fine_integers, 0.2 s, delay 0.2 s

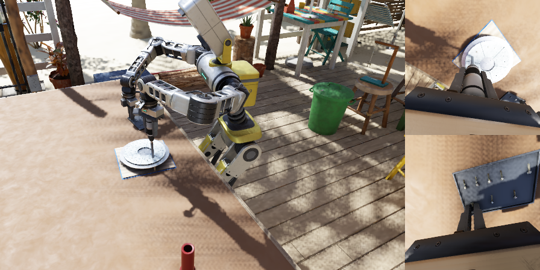R 437 -251 16, 0 0 -100, -34 94 0, 7. L 384 174 183, 0 0 -100, 62 -79 0, 33. Base. Camera 498 1232 873, -25 -79 -55, -96 28 4
43683,-25089,1574,5381,-30898,21,743,38359,17377,18310,-29680,-10239,9,3318,0,0,0

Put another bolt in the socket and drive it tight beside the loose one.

43786,-25073,1442,5378,-30907,24,43,38353,17389,18080,-29686,-10246,6,2319,-6,0,-1
